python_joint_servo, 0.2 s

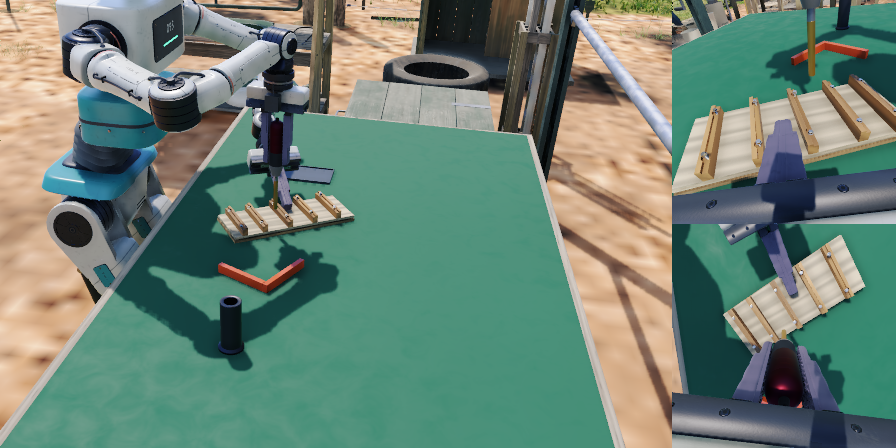R joints 85 40 -75 106 -91 102 -18, 439 -163 951, 0 1 -100, 99 -11 0, 33. L joints 66 33 -111 104 -24 -18 -88, 450 -72 791, 41 -79 -45, -89 -45 0, 0. Torso joints 342. Base. Camera 729 -1654 1598, -9 88 -47, 99 13 6
right.servo_j([1.476, 0.691, -1.314, 1.846, -1.582, 1.778, -0.315])
right.gripper.move(0.033)
left.servo_j([1.149, 0.572, -1.944, 1.814, -0.426, -0.305, -1.538])
left.gripper.move(0.000)
torso.move(0.342)
base.move(0.000, 0.000, 0.000)

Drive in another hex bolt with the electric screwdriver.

right.servo_j([1.489, 0.643, -1.315, 1.773, -1.591, 1.783, -0.341])
right.gripper.move(0.000)
left.servo_j([1.153, 0.560, -1.966, 1.799, -0.409, -0.307, -1.539])
